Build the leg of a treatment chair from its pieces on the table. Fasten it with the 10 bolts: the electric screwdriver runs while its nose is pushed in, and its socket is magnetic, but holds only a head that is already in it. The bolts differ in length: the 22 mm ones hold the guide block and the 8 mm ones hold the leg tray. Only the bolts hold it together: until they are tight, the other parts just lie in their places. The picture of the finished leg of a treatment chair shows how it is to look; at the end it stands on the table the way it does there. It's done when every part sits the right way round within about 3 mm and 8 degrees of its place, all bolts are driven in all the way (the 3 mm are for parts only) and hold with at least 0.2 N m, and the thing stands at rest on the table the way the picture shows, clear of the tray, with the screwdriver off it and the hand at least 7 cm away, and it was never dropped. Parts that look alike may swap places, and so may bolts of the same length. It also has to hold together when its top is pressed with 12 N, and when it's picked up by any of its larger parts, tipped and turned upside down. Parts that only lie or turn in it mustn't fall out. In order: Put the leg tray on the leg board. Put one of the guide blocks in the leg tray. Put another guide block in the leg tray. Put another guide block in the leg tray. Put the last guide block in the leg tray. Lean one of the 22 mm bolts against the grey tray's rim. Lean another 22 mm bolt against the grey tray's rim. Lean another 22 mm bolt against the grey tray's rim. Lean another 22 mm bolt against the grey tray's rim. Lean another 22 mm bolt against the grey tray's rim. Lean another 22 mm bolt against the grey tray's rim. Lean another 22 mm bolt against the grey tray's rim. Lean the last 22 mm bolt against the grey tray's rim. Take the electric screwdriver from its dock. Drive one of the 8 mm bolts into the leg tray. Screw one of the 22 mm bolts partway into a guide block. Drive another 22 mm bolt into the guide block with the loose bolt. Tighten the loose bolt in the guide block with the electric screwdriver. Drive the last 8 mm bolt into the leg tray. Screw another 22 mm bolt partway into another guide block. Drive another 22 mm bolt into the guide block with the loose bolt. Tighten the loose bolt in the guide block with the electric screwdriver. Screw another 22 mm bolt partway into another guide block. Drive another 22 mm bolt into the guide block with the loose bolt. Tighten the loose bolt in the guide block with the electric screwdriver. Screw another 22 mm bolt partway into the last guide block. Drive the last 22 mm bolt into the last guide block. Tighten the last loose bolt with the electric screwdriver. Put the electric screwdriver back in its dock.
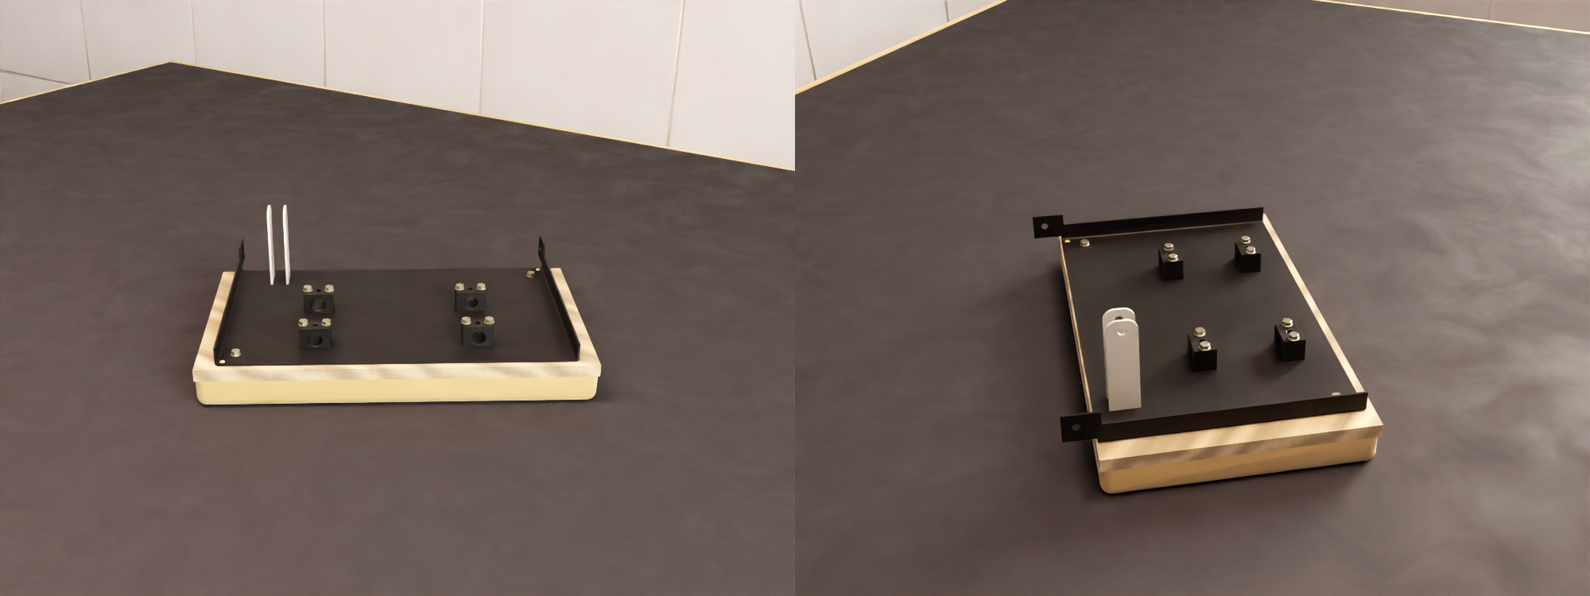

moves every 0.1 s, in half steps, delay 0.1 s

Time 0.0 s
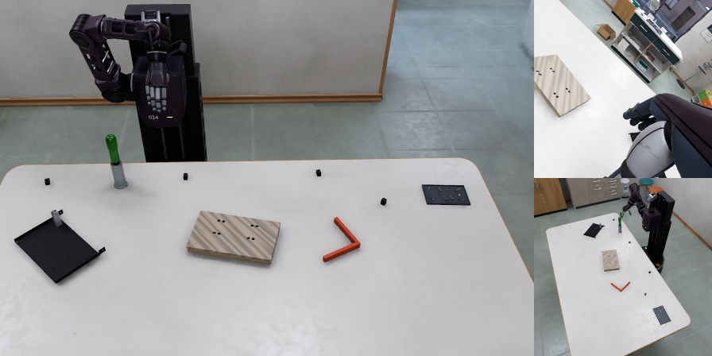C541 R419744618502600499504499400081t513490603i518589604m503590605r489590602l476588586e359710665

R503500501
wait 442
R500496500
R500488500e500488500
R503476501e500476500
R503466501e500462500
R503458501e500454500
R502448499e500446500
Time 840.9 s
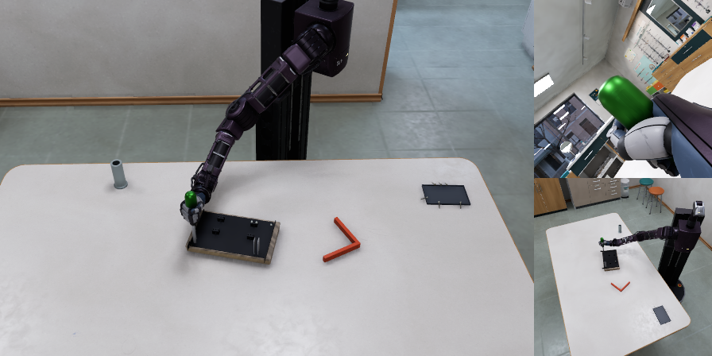C541 R456789531547488413412485454000t530554586i517531558m505529558r492526554l482525552e483768633

hold
R503506501
hold
R502506499
Rm499511493
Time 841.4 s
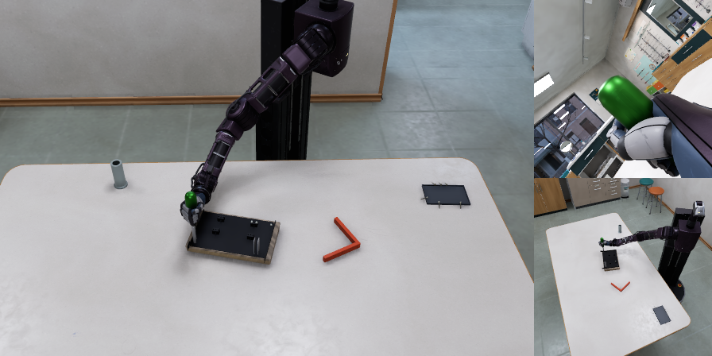C541 R456790531548489413412485454000t530554586i517531558m505529558r492526554l482525552e483768633

hold
R504506500
hold
R507504502
R505504502m500510492
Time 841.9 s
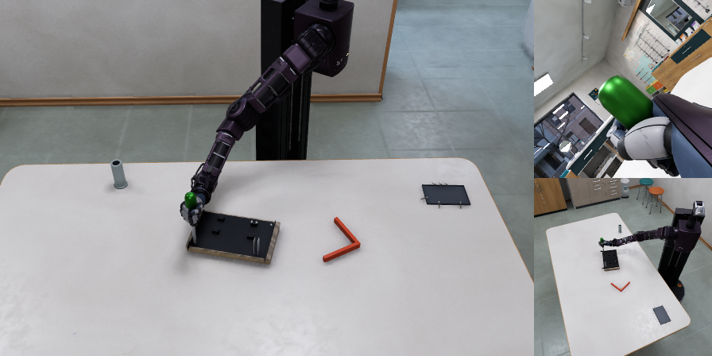C541 R456790530547489413412486454000t530554586i517531558m504530558r493526554l482525552e483768632

Ri501508488
R503506503
R503506501
hold
hold
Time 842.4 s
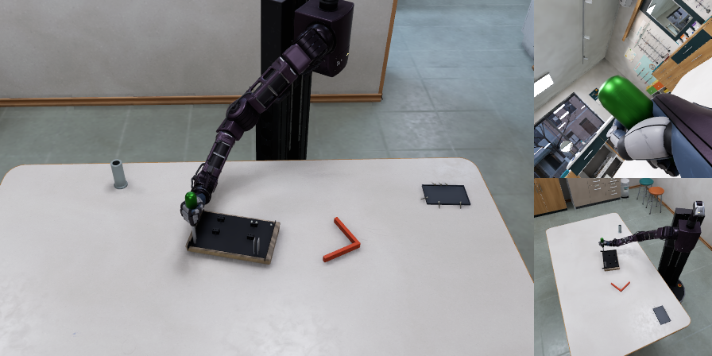C541 R456790531548489413412485454000t530554586i517531558m505530558r493526554l482525552e483768632

Rr498509491
R504506500
hold
hold
Rr499510492
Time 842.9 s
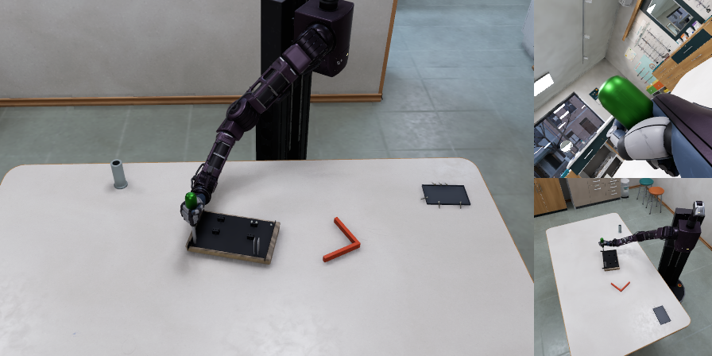C541 R456790531548489413412485454000t530554586i517531558m505529558r492526554l482525552e483768632

R503506501l500508489
hold
hold
Ri500509489
hold
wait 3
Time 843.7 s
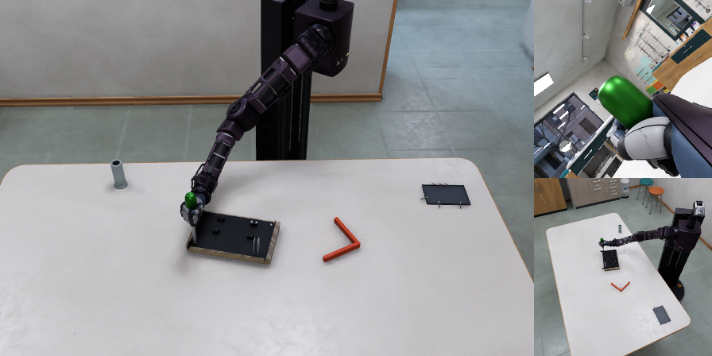C541 R456790531548489413412485454000t530554586i516531558m505530558r492526554l482525552e483768632

hold
Rr499510492
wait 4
Ri501508488
Rl499508489
Rl500508489
hold
R503504503497498499500
R502498506497494499500
R503492507499492498500
R503490507499494498500
R502488506
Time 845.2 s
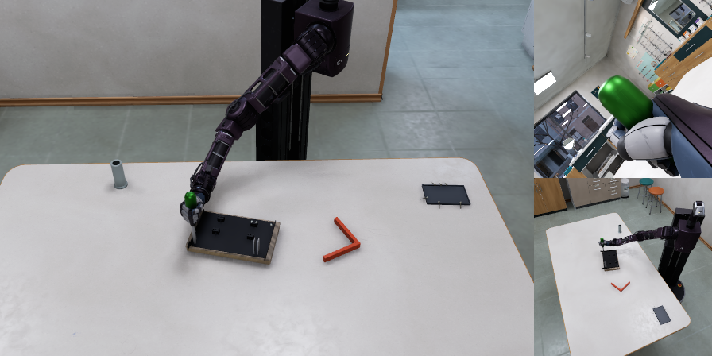C541 R456789531550489414414486451000t530554586i517531558m505530558r493526554l482526552e482767632

R501484504
R503482503l500508488
R504488505r498509492
hold
hold
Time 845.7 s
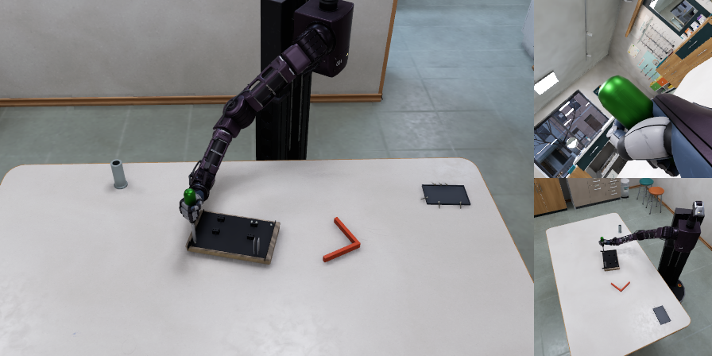C541 R456787532551487415414486450000t530554586i517531558m505530558r492526554l482526552e480766634

hold
hold
hold
Rm500510491
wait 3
Rr499510492
hold
Rl499507487
Ri500508488
hold
Rl500508488
